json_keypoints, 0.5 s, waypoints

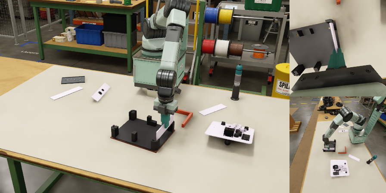R 484 184 87, -3 0 -100, 15 99 0, 2. Camera 1645 509 829, -84 -31 -45, -34 94 0
{"arm": {"points": [487.6, 183.3, 206.8, 481.9, 172.8, 86.8, 485.2, 195.0, 86.8]}}

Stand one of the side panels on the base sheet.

{"arm": {"points": [489.7, 183.7, 203.5, 485.0, 173.4, 83.5, 488.2, 194.4, 83.5]}}
